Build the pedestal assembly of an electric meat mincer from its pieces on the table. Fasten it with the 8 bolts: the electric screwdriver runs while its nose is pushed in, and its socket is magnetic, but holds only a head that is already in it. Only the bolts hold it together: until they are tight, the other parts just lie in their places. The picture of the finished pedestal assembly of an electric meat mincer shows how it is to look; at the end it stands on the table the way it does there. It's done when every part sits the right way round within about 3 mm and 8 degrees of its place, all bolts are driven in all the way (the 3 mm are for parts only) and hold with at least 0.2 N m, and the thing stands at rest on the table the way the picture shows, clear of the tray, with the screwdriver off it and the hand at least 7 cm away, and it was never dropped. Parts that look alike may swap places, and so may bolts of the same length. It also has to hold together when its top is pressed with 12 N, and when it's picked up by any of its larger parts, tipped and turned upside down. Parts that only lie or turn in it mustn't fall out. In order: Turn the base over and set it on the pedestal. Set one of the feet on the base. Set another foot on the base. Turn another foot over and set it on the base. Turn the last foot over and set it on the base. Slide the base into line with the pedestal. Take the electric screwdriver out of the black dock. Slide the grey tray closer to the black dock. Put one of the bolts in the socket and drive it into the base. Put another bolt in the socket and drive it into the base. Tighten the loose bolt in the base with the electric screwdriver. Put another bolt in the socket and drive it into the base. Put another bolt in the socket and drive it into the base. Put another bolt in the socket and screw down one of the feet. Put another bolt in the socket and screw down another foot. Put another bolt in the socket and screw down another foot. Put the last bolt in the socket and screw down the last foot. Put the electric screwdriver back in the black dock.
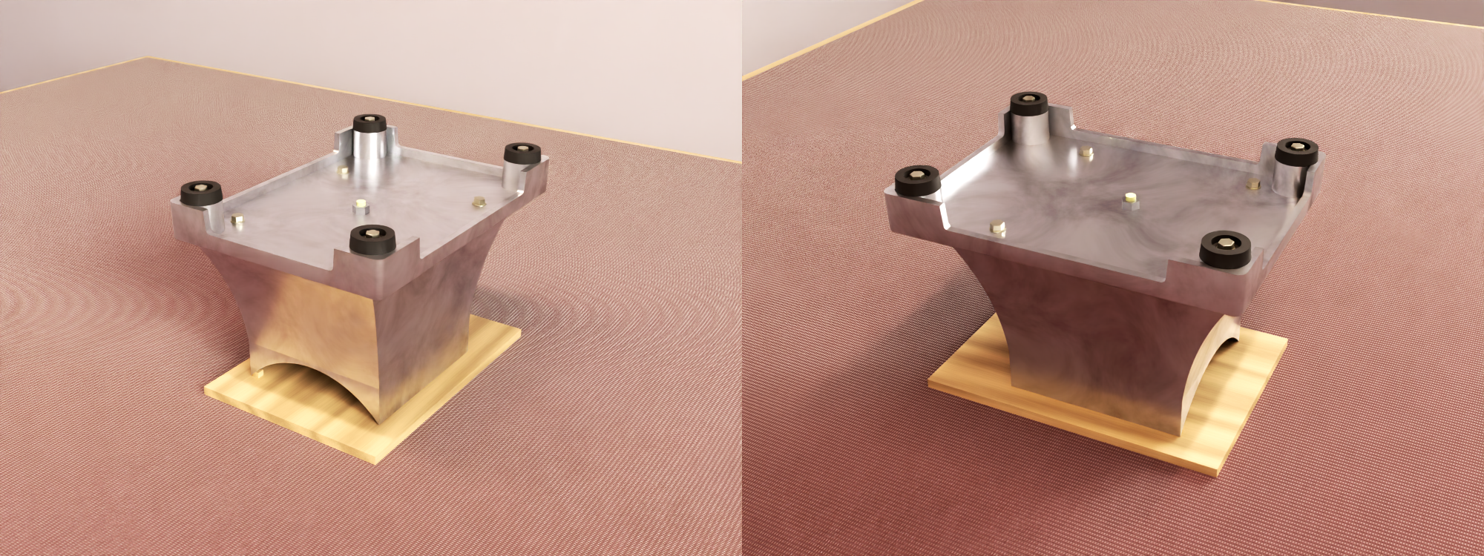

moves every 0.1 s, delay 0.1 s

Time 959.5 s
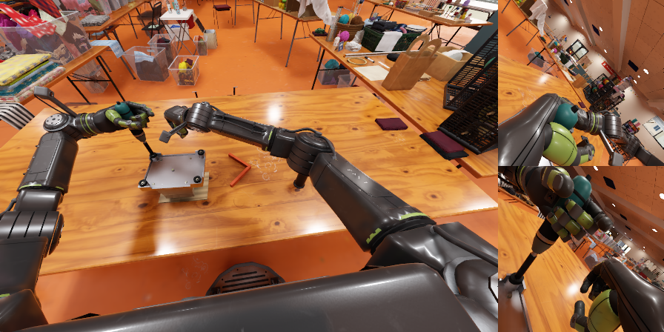C552 R432601372469591528432458560005t517533606i518562608m506544574r490540566l479539560e536574318 L424572350593501462462503407020t515478624i515429625m507456574r490463571l479467568e389586274 E492552

Lm499500498
L501503499
hold
L501504499t499499500l500492484
Ll501492484
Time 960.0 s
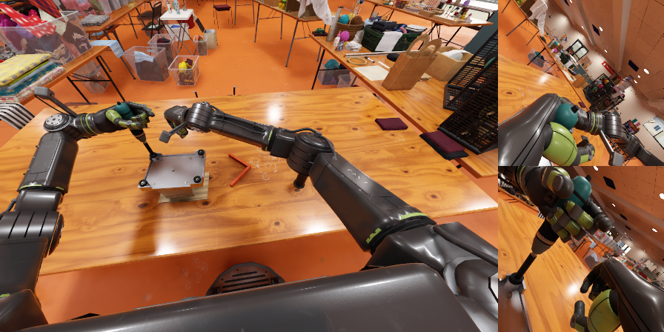C552 R432601372469591528432458560005t517533606i518562608m506544574r490540566l479539560e536574318 L424572350593501462462502407020t515478624i515429625m506457574r490463571l479467568e389586274 E492552

L501504499l500492484
hold
L500504499r500495489
hold
L501504500m500500498
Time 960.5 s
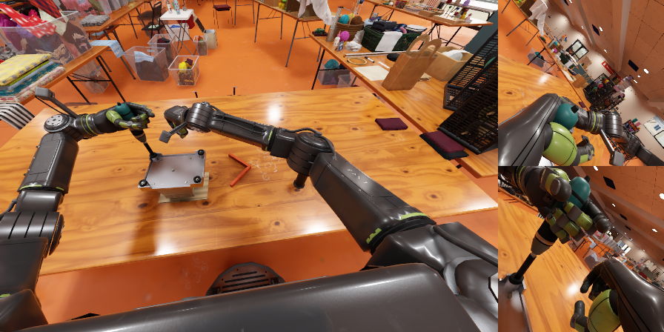C552 R432601372469591528432458560005t517533606i518562608m506544574r490540566l479539560e536574318 L424573350593501462462503408020t515477624i515429625m506456574r491463571l479467568e389586274 E492552

L501504500t500500501
hold
Lm501500499
hold
hold
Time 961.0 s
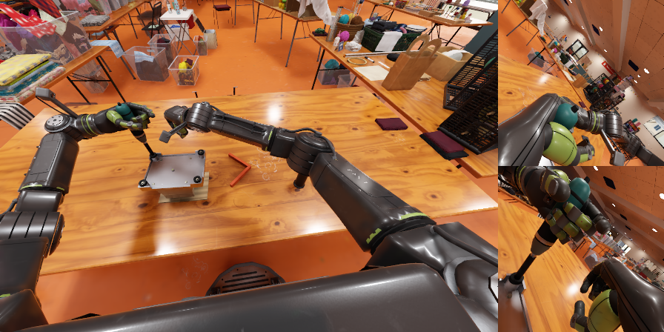C552 R432601372469591528432458560005t517533606i518562608m506544574r490540566l479539560e536574318 L424573350593501462462503408020t515478625i515429625m506456574r491463571l479467568e389586274 E492552

hold
Lt500499499
Ll499493484
Lm499500498
hold
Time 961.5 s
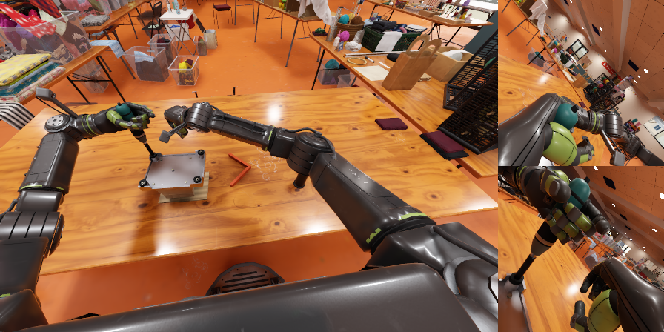C552 R432601372469591528432458560005t517533606i518562608m506544574r490540566l479539560e536574318 L424573350593501462462503407020t515478624i515429625m507456575r491463571l479467568e390586274 E492552

Lr499495489
hold
Lt501500500m500499498
hold
Ll500492484
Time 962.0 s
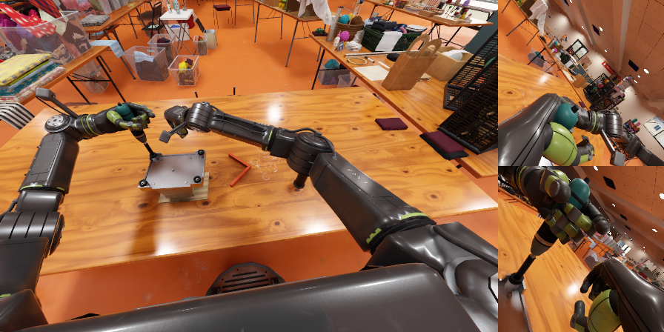C552 R432601372469591528432458560005t517533606i518562608m506544574r490540566l479539560e536574318 L424573350593501462462503407020t515478624i515429625m506456574r490463571l478467568e390586274 E492552

hold
Lt500499500m500500498r499495488l500493483
hold
hold
Lm500500498
Lt499500500
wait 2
Lm500501498
Lr500495488
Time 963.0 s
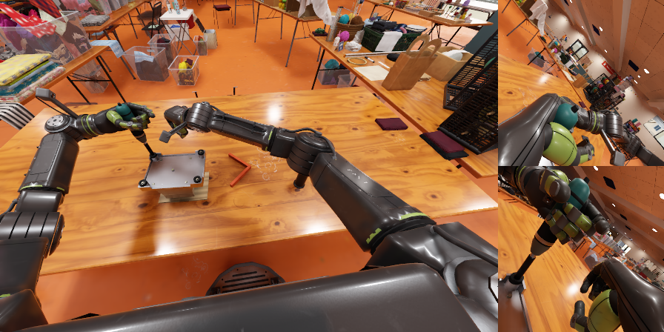C552 R432601372469591528432458560005t517533606i518562608m506544574r490540566l479539560e536574318 L424573350593501462462503407020t515477624i515429625m506456574r490463571l479466568e390586274 E492552

hold
hold
hold
Ll499493483
Lr499495488
Lm500500499
Lt500501500
hold
hold
Ll500493483
hold
Lm500499498
Lt500499500
hold
hold
hold
hold
hold
hold
Ll500492483
hold
Lm500500499
hold
hold
Lt501500500
Lm500500498
hold
hold
hold
hold
Lt499500500
Ll499493483
hold
hold
hold
hold
hold
Ll500492483
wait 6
Lt500499500
hold
Lr500495489
hold
hold
hold
hold
Lt500500501
hold
hold
hold
Lt500500499r499495489
Lt500499499
hold
Ll499493484
hold
hold
hold
hold
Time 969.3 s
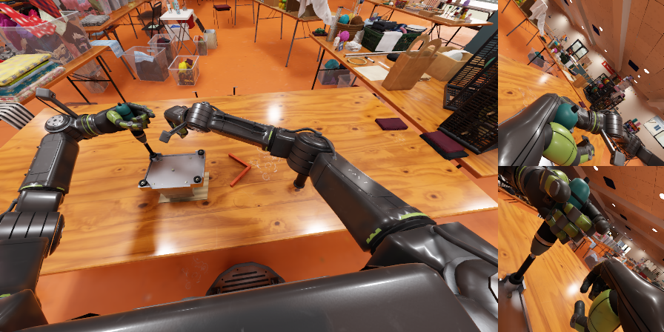C552 R432601372469591528432458560005t517533606i518562608m506544574r490540566l479539560e536574318 L424573350593501462462503407020t515477624i515429625m506456574r491463571l479467568e390586274 E492552

hold
hold
Ll500492483
hold
hold
hold
hold
hold
Lt500501500
hold
hold
hold
Lm500499499
Lt500499500
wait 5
Lm500500498l499493484
hold
R506500500499500500500 L501500499
R513503502498501500500e510498502 L501496500
R524506506496501499500 L501493500m499500498l500492484
R534507509495501499500 L502492499
R541509510494502499500 L502486499
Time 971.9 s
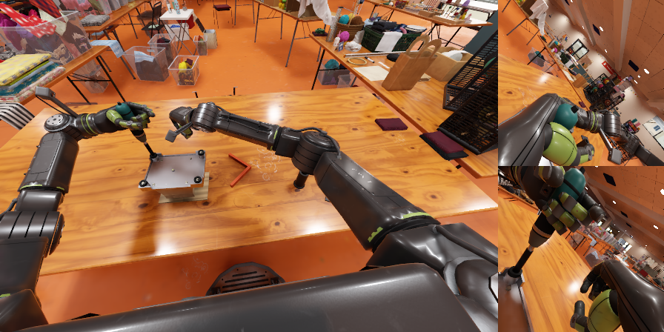C552 R437603373470592525432461562005t517533606i518562608m506544574r490540566l479539560e540574319 L424573350593500462462502407020t515478624i515429625m506456574r490463571l478467568e390586274 E492552

R543510510493502498500 L502480498m500500498
R544510509492502498500 L504478498
R545510509492502498500 L506475500501500503500
R545510508493502498500e529498499 L517475503503500507500
R546510507493501498500 L531478506504501511500
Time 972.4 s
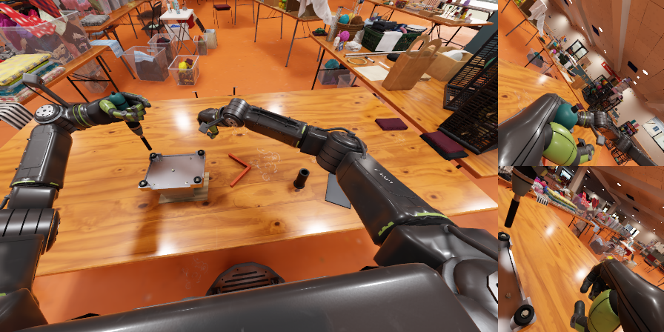C552 R459610378474595514434471569005t517533606i518562608m506544574r490540566l479539560e557575320 L425564350593501462462502407020t515478624i515429625m506456574r490463571l478467568e389583275 E492552

R548510504493500499500 L541481507504501514500m501500498e504484514
R550511503494500499500 L546481506505500515500
R550510502494500499500 L547483503505500514500
R548509501494500499500 L548484501504500513500
R546507500495499500500 L549489501503500510500
